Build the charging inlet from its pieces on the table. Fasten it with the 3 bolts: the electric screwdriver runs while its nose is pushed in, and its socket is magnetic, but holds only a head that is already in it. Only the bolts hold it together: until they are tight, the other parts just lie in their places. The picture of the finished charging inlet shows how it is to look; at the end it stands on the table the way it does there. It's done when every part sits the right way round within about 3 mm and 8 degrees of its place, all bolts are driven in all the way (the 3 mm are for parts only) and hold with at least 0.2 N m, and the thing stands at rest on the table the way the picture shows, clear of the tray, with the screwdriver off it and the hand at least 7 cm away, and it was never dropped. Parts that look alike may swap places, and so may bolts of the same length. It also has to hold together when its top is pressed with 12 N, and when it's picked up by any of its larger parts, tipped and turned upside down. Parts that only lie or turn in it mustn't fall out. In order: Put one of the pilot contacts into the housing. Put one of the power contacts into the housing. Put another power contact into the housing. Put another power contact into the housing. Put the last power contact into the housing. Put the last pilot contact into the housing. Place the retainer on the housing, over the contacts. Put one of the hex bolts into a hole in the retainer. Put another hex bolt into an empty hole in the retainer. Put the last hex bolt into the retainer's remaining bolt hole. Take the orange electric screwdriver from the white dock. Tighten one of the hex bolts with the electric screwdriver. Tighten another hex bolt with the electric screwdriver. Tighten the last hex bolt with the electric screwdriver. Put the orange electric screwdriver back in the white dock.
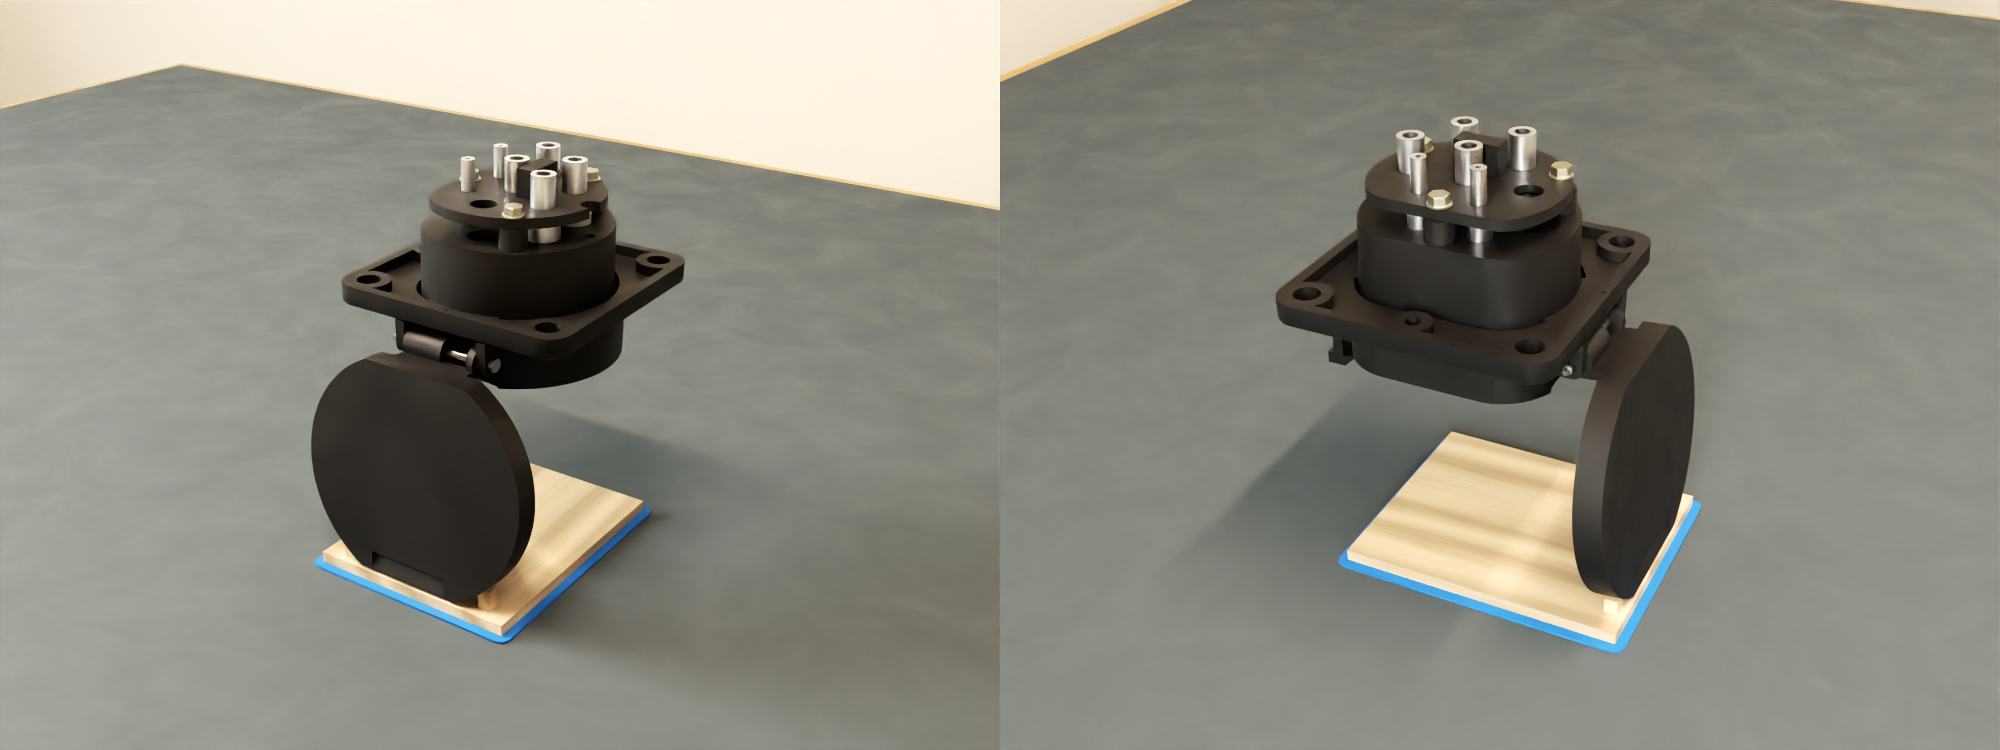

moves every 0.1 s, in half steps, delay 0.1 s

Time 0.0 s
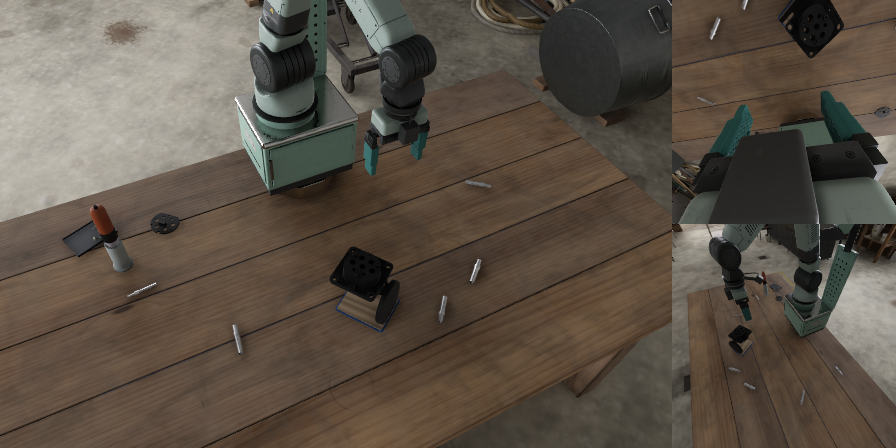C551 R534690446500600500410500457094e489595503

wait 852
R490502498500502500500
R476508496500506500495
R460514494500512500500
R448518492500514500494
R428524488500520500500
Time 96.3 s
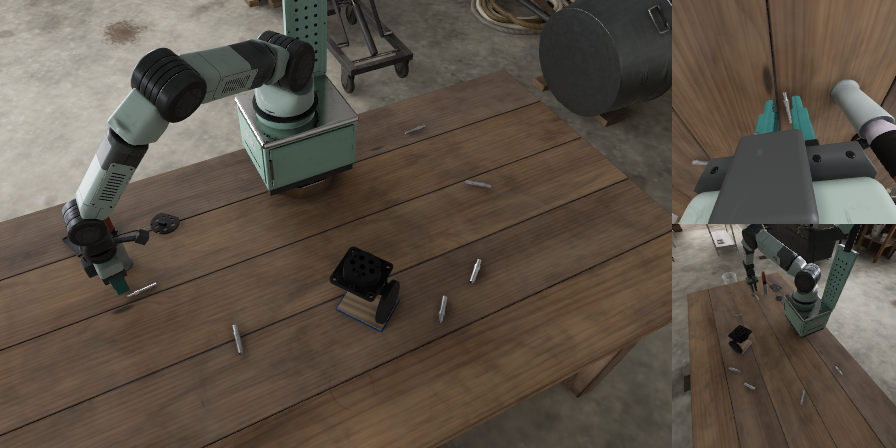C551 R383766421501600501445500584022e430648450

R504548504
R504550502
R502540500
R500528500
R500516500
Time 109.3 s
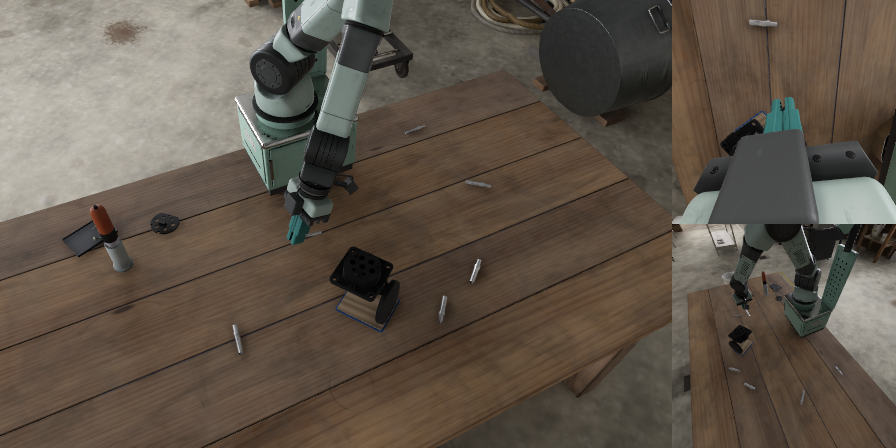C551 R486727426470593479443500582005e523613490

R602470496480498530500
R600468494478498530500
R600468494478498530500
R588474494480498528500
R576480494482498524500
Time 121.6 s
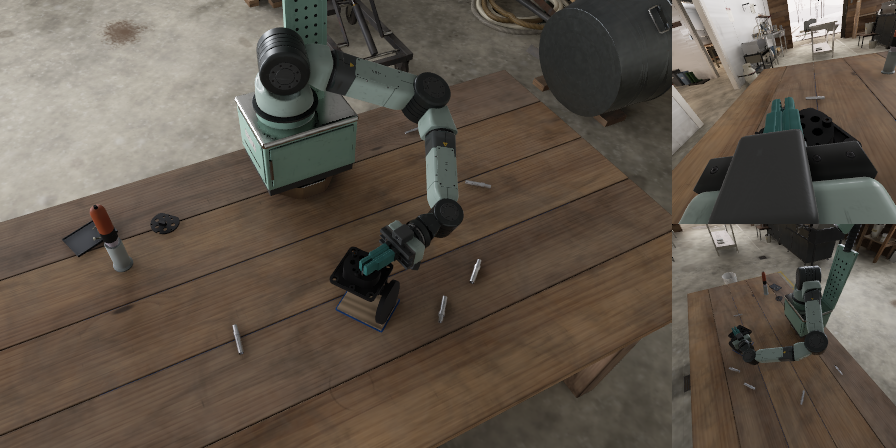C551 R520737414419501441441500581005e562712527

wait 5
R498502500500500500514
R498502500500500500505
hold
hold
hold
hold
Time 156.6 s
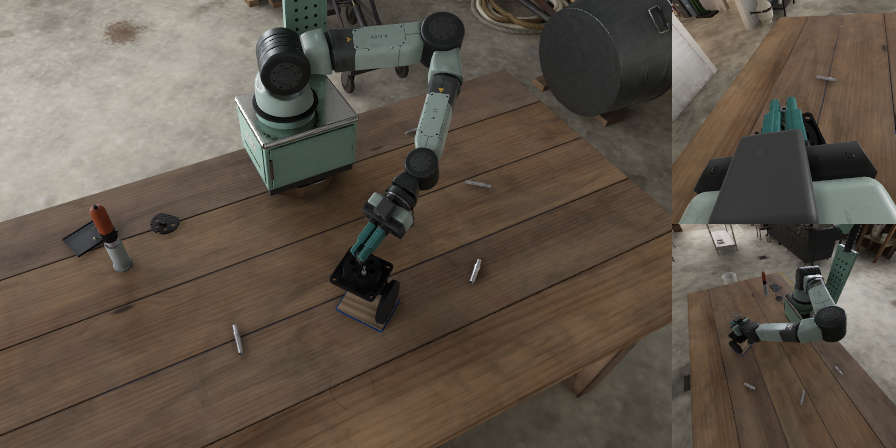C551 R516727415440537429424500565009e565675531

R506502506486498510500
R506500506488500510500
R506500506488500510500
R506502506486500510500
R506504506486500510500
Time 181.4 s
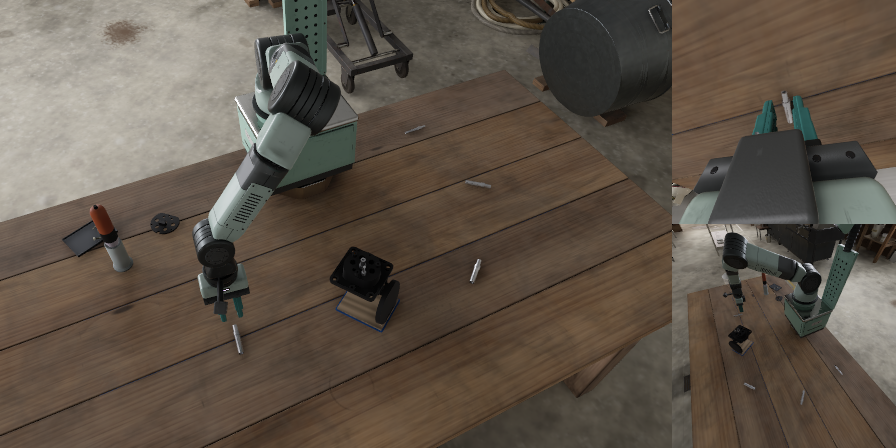C551 R448767402503599490595500531025e490647439

R502548496e496538484
R500538498
R502526500
R500516498
hold
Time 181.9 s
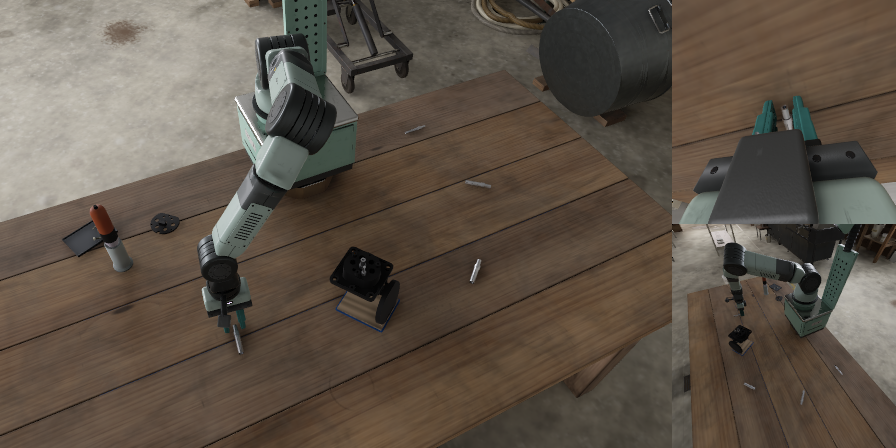C551 R449778402503600491595500531025e489655436

R500502500
hold
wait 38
R500500500500500500475
hold
hold
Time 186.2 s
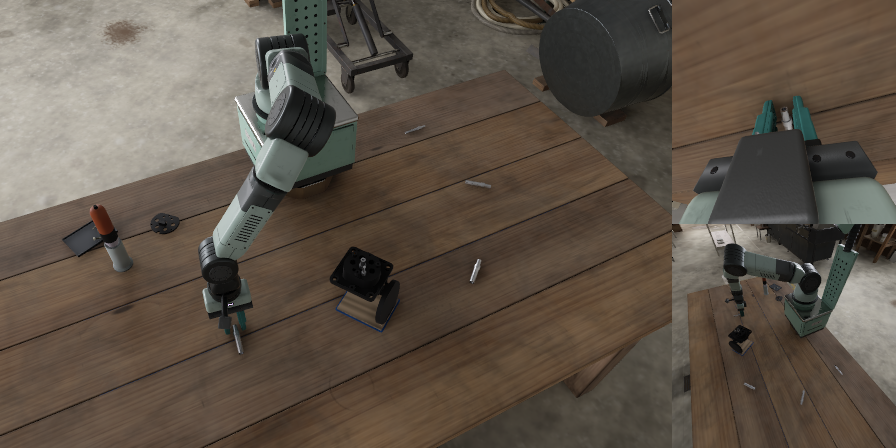C551 R449778401503599490595500531025e488656436

hold
hold
hold
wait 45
R500492500
R500480500
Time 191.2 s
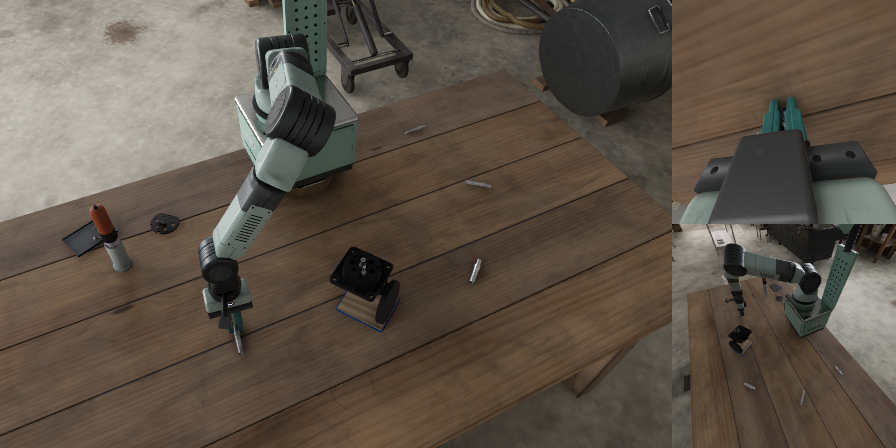C551 R449778401503599490595500531009e488656436

R502460500
R506438502500498500500
R512420510504494502500
R520410520508488504500
R536416532514480506500
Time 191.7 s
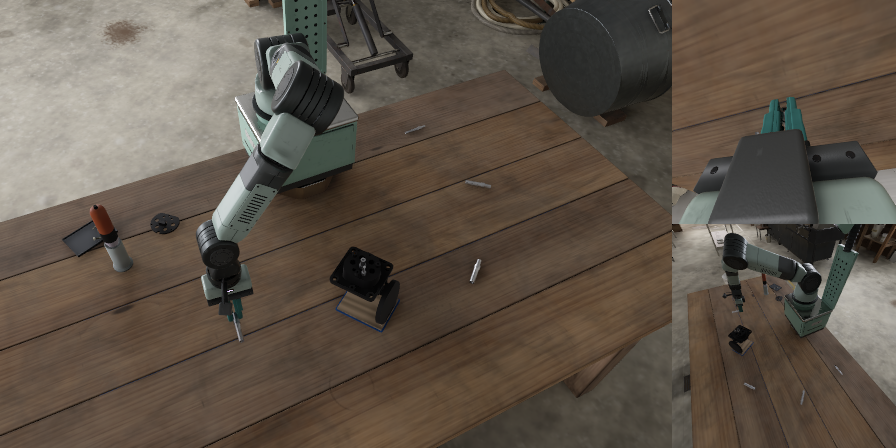C551 R451764403502600492594500534009e492647440

R550426540518474508500e570460544
R556442544522470510500
R554452546522468510500
R550460542518466512500
R546466538516466512500
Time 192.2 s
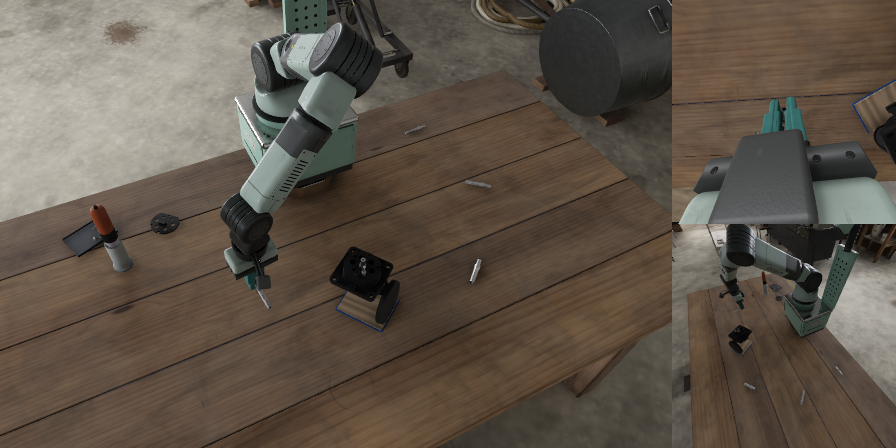C551 R463747413495600507583500556009e508636451

R542470532514464512500
R536472528514464512500
R532476524512464512500
R530478520510464512500
R528480518508462510500
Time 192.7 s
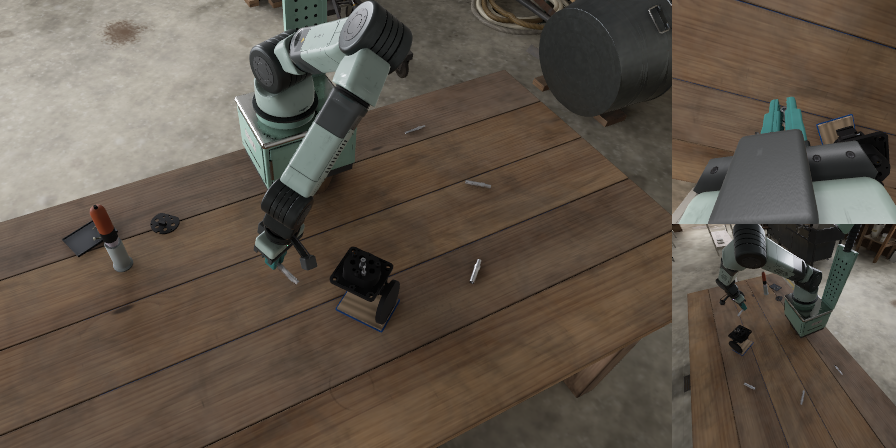C551 R473740421480597515561500580009e521632462

R528480516508462510500
R524482514506462512500
R522482514504464512500
R520484512504464512500
R520486510504464510500
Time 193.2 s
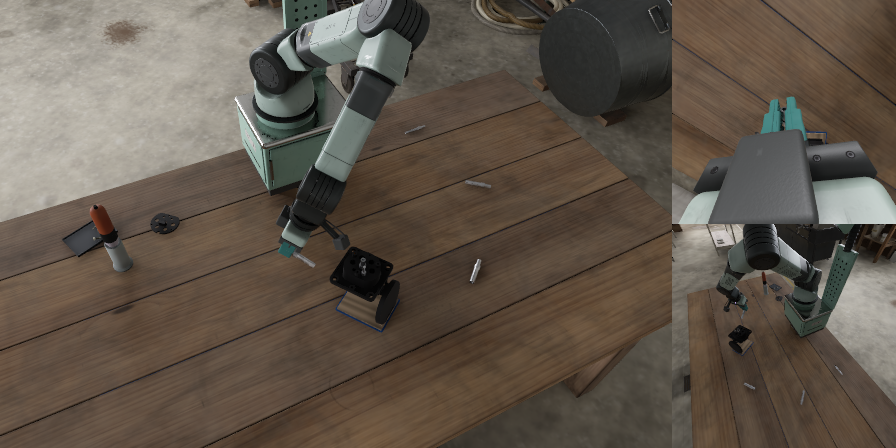C551 R479735425466594511531500595009e529629473

R522488510502462512500
R524488510502462512500
R524486508500462512500
R526484506500462512500
R528482506500464512500
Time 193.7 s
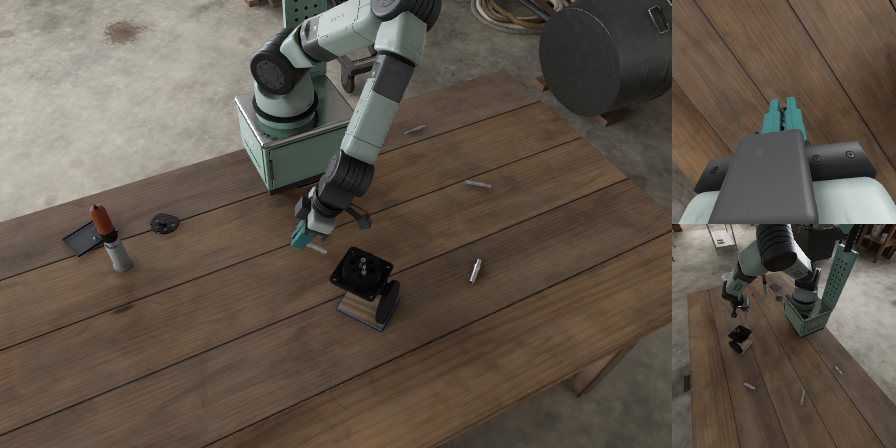C551 R485731427455589498496500600009e536627485

R530482508498464514500
R532480506496464514500
R536480506496464514500
R542478504494466516500
R546478502492466518500
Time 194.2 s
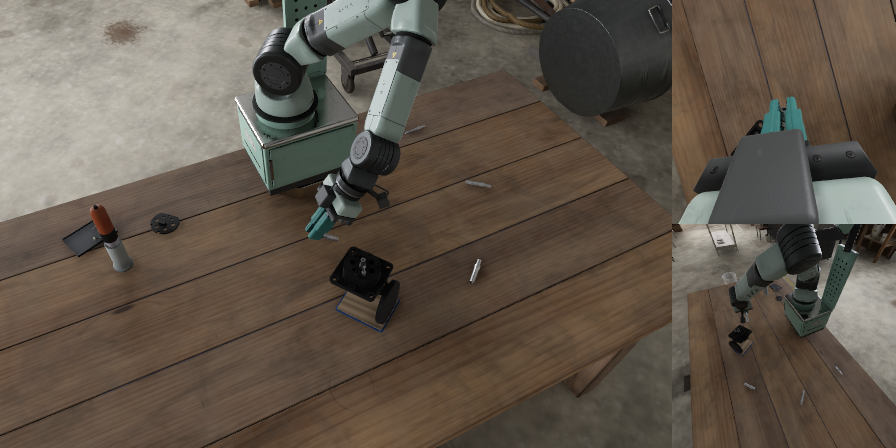C551 R494726429448583480464500593009e542626499

R558472498490468520500
R568470496488470520500
R578468492486472522500
R584468488482476524500
R570480484480480526500
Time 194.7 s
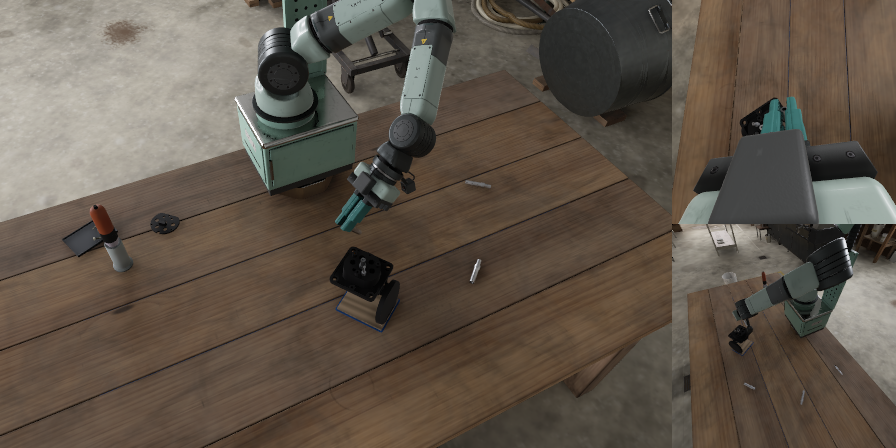C551 R511719428442569457440500580009e551633520

R542502480480484524500
R510526478482490520500
R488542478486496516500
R480540482490500512500
R484528486494500506500
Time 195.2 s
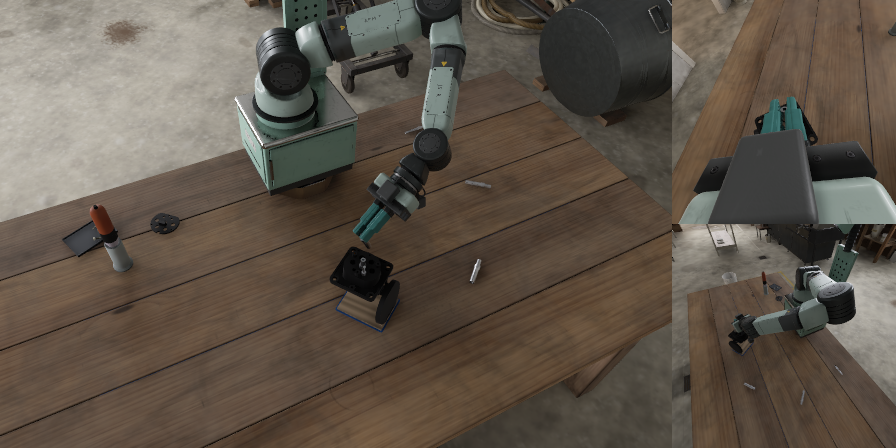C551 R517723423436550442433500574009e561655530

R492516492498500502500
hold
hold
hold
hold
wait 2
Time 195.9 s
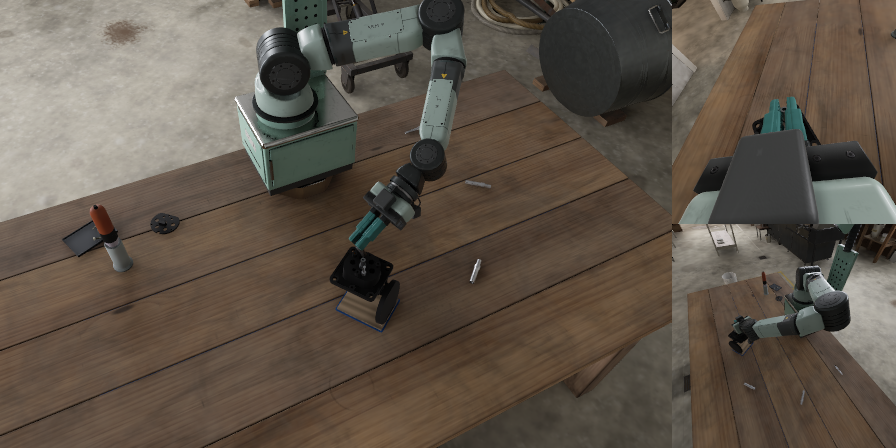C551 R515726421435548441433500574009e563662528

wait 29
R500500502498500502500
R502500504494500506500
R504502504490500510500
R504504502492500510500
R500506500
R498506500
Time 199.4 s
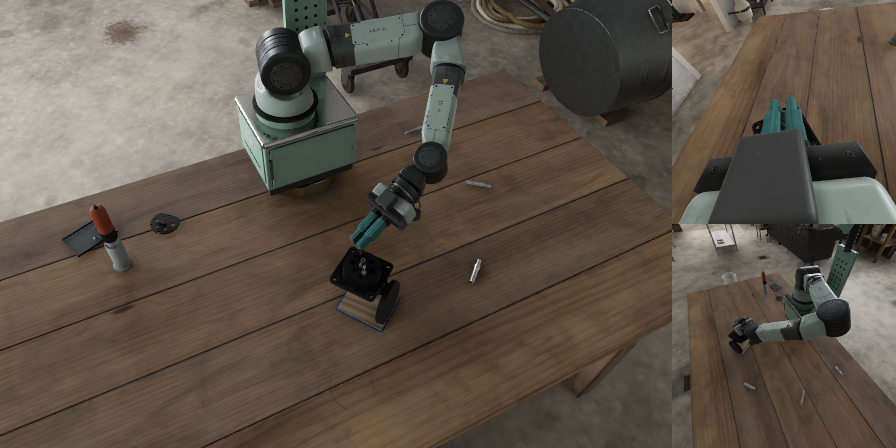C551 R516726422432541439433500574009e564669532

R496504498
R494502496
R494502494498500500500
R498502498496500504500
R502500502492500508500
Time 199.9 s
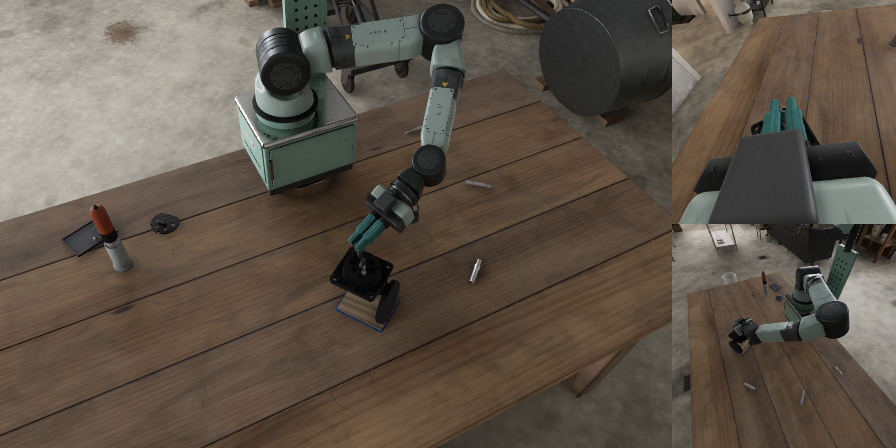C551 R515727421432540439433500574010e565670531

R506500506490500510500
R506502506490500512500
R506502506490500512500
R506500506488500512500
R506502506488500512500
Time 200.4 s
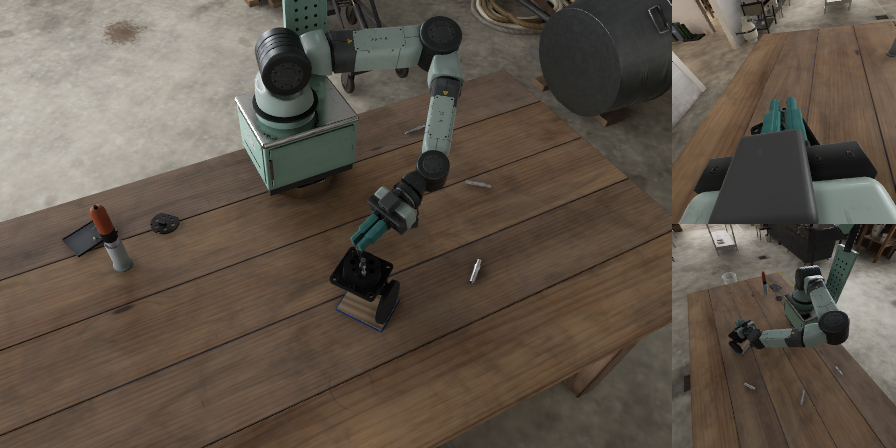C551 R516727422429529436433500574009e565681536

R508504506490500512500
R506504506490500512500
R506504506490500510500
R506506506492500510500
R504508504492500508500
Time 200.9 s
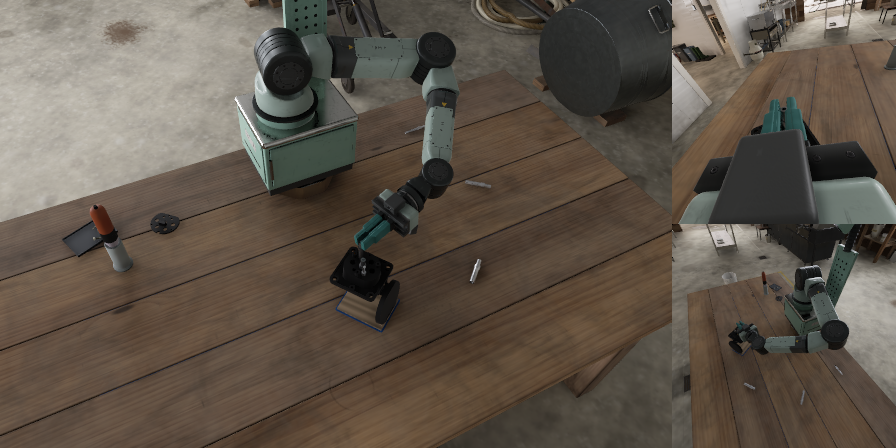C551 R518728424427515434433500574009e564694541

R502510502
R502510500
R500510500
R500512500
R500512500
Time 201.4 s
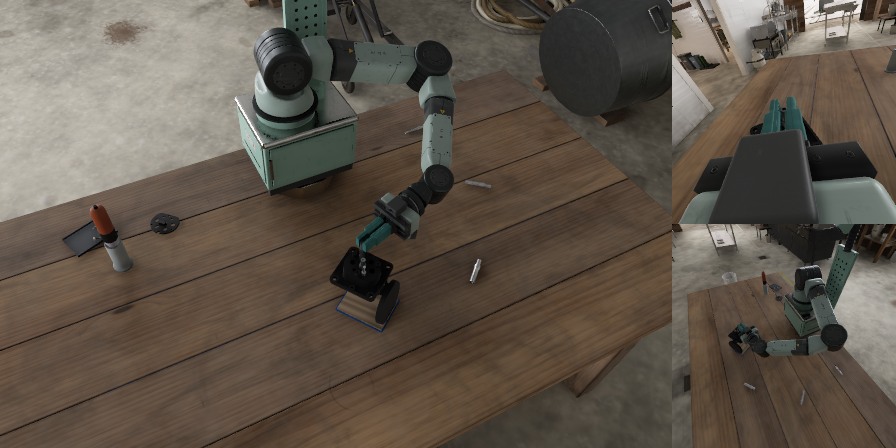C551 R519731424426510433433500574009e563700542

R500512500
R500512500
R500512500
R500512500
R500512500
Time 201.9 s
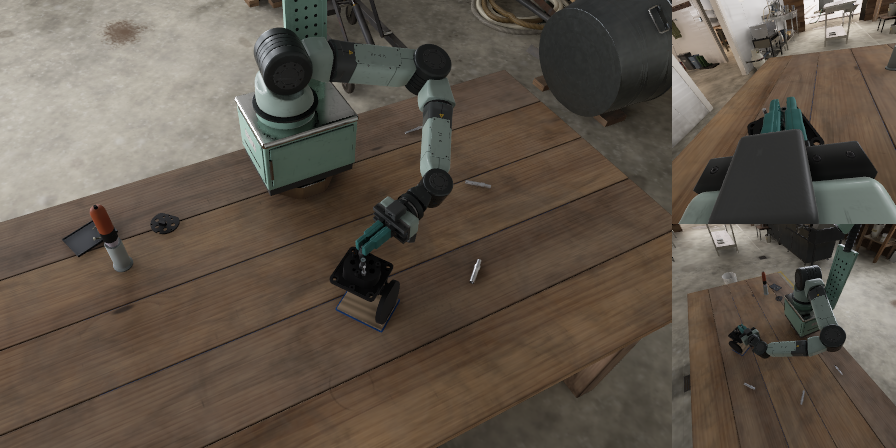C551 R519733424426510433433500574009e562702541

R500512500
R500512500
R500512500
hold
hold
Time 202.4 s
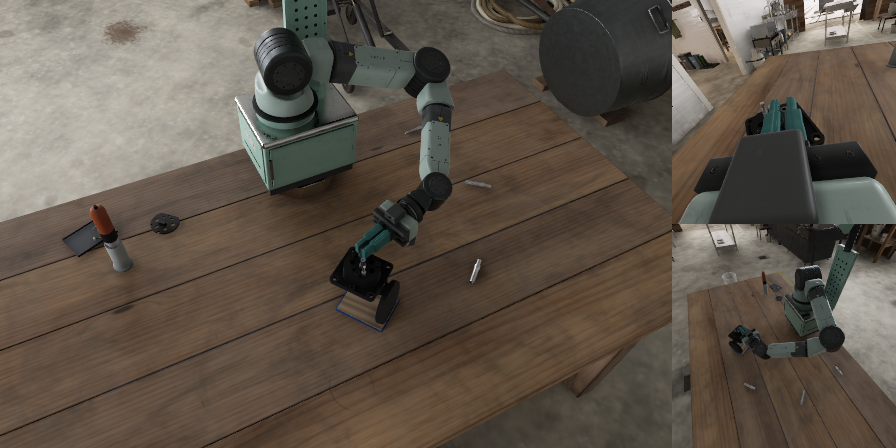C551 R519737425426510433433501574009e562704541

hold
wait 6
R500500500502500500514
R500500500502500500503
R498500500500500500500
hold
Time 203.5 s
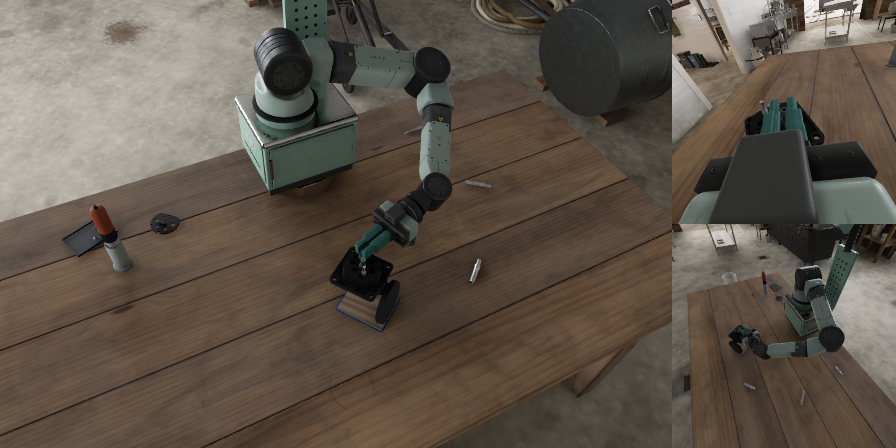C551 R519737425426511433433500574018e562704541

R500500500
hold
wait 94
R500498500
R502488502
R506472504502500498500
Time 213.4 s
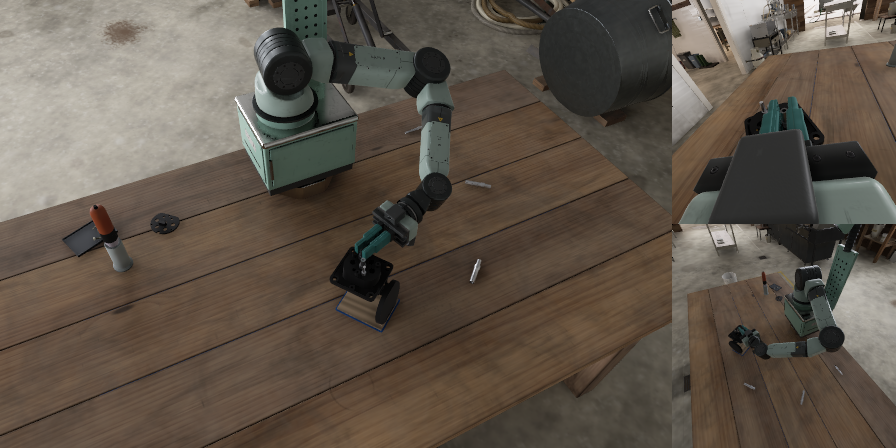C551 R519737425426510433433500574012e562704541

R508452508506500496500
R516442514510498490504
R534450524516492482500
R550472534522486478500
R562496542524480478500
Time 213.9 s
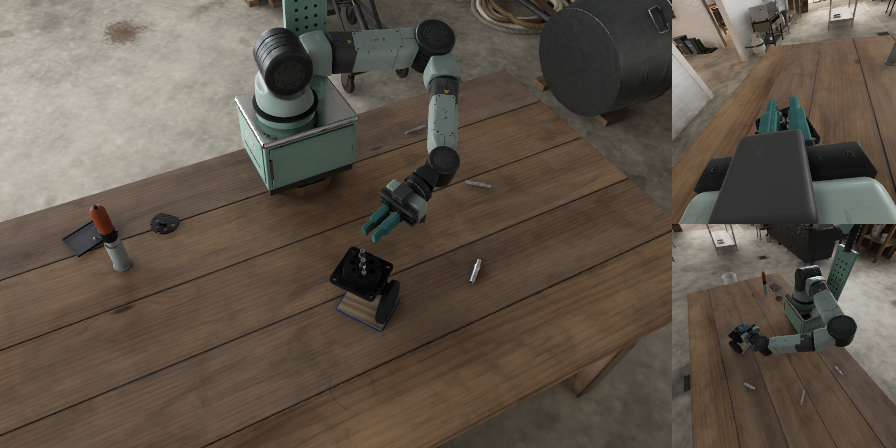C551 R524725429431524432430500572016e563687545

R568512546524478478500
R568516548524476480500
R566516548524476482500
R568520550526476482500
R568522550526476484500
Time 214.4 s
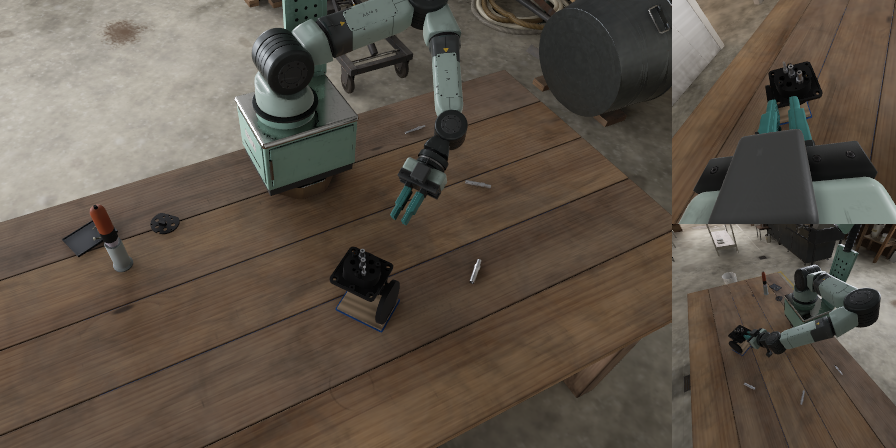C551 R541728441452550428417500555016e558663554

R566522550526474486500
R566520552526474486505
R564518552526474488500
R564520552526474490500
R564520554528472492500
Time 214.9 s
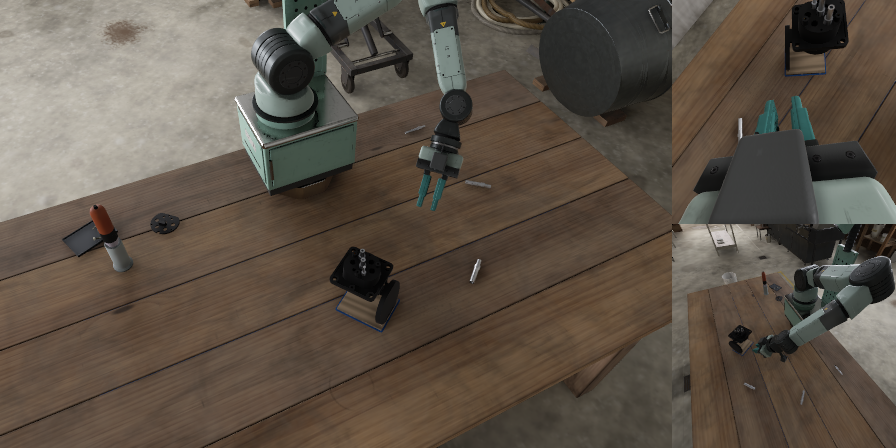C551 R559733454476571434406500534021e550644554

R564520556528472492500
R562520554528472494500
R562520554528472494500
R560518552526470496503
R554516550524470498500
